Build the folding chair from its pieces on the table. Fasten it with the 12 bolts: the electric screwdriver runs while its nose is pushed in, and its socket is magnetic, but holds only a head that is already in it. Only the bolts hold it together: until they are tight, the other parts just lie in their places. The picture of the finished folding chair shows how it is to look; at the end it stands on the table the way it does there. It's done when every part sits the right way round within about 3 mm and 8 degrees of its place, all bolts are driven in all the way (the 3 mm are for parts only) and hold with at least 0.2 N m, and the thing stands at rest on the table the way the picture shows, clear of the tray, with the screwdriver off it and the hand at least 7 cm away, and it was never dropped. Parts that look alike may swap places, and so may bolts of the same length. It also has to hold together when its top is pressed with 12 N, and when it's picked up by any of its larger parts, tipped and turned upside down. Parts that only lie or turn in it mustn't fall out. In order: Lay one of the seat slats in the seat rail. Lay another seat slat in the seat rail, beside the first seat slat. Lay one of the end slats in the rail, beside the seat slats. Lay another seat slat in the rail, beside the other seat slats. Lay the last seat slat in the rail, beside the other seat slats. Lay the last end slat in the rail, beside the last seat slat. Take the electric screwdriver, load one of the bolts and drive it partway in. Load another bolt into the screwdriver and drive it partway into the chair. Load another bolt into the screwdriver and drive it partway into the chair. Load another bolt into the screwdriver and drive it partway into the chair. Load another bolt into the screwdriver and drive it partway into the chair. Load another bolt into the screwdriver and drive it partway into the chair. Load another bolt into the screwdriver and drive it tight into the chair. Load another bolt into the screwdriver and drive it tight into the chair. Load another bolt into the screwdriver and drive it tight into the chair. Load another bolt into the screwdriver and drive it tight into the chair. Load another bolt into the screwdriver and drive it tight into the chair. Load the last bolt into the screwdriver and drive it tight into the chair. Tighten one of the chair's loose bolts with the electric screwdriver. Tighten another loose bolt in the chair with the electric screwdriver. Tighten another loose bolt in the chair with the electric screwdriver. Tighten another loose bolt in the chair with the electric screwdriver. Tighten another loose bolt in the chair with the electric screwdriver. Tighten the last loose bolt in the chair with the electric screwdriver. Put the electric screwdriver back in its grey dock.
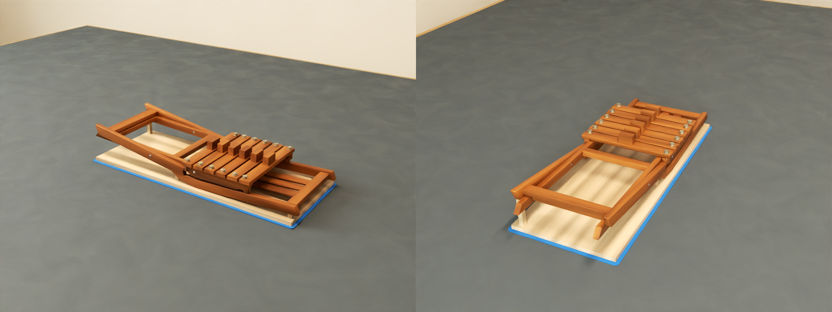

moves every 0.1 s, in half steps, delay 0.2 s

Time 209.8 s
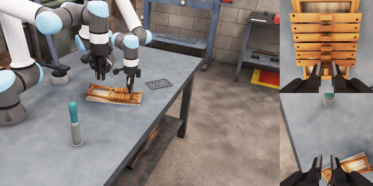C530 R460628495498600501418498558016 L492681559500600501515499599017

hold
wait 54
L500500500500500500514
L500500500500500500511
hold
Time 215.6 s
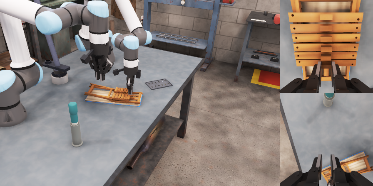C530 R460628495498600501418498558016 L492682559500600501515499599017

hold
R499500498 L500498500
R494502494 L500490500
R487504487500496500500 L502476499500496500500
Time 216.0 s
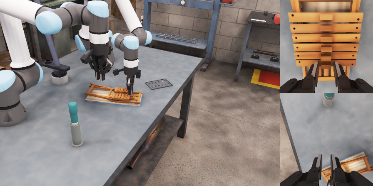C530 R460628495498600501418498558016 L492682559500600501515499599028

R482504477499492498500 L506456504500488500500
R475504468499486498540 L514444510497474499481
R468502462500472500500 L527450523496452499500
R465500459498462501500 L535468535494434500500
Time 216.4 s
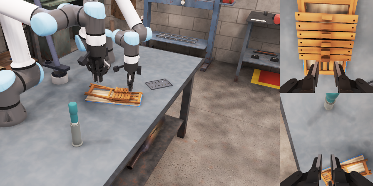C530 R457629491499600501416499554016 L493675560500600500508500600028

R463498460498454501500 L543480540492428501500
R464496461498448501500 L549490545492426501500
R466492463498446501500 L554498547492424501500
R469490464498448501500 L554504549492426503500
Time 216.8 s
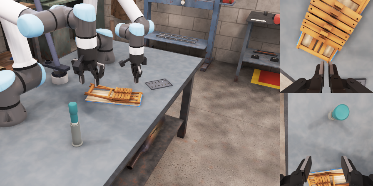C530 R449629482499600501403499526056 L501668568501600495460505591007

R469488464498446501500 L557506551491424503500
R472490467498446501500 L556510549491426503500
R473494469498446501500 L554512549491426505500
R473500471499446503500 L553518550489426506500
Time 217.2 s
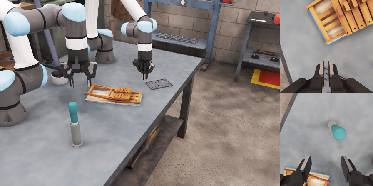C530 R442627475500600500401500485056 L513669579504599489416509554007

R476508472499446503500 L552522548489424506500
R481518475498450501500 L548528543490426508500
R485530482500460500500 L542534537490432508500
R490538489500470500500 L534542531490444508500
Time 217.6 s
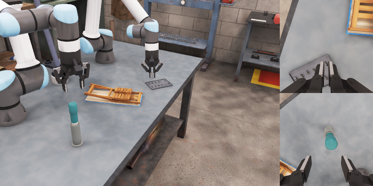C530 R437627468499600500415500447056 L525673589506599484400506499007

R496538493498484501500 L523550520493462504500
R499532496 L511550509497480503500
R499522498 L505536503
R499514498 L502522499
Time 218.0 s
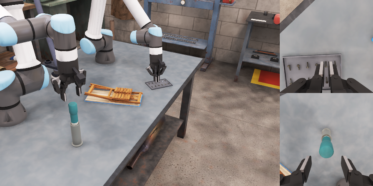C530 R435635466499600500427500432056 L531683595508598481407500463007

R500506500 L499510498499500498500
hold
R500500500 L500500500
hold
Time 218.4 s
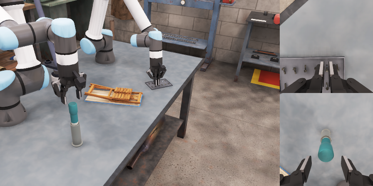C530 R435638466499600500426499432056 L532687595508598480408500462007

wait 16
R501504502 L500502500
R501510502 L499508503
R501518502 L499512503
R500526500 L499512503
